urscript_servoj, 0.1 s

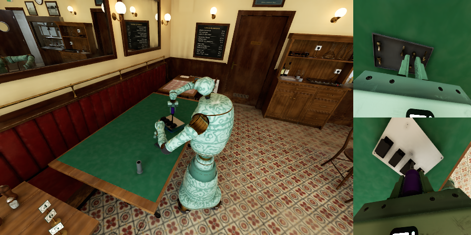R joints 112 53 -119 106 -110 85 -95, 466 -285 197, 0 0 -100, -87 -50 0, 37. L joints 45 15 -59 89 81 -121 -9, 440 69 26, -1 0 -100, 96 -29 -1, 15. Torso joints 334. Base. Camera -81 1052 996, 30 -80 -52, -93 -37 4
servoj([1.9605, 0.9273, -2.0754, 1.8528, -1.9258, 1.4892, -1.6531]) # right
rq_move(169) # right
servoj([0.7820, 0.2596, -1.0277, 1.5538, 1.4138, -2.1104, -0.1632]) # left
rq_move(220) # left
set_torso([0.334])
set_base([0.000, 0.000, 0.0000])

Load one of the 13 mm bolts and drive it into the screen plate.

servoj([1.9504, 0.9261, -2.0762, 1.8509, -1.9306, 1.4778, -1.6469]) # right
rq_move(192) # right
servoj([0.7793, 0.2571, -1.0285, 1.5436, 1.4017, -2.0968, -0.1759]) # left
set_base([0.000, 0.000, -0.0001])
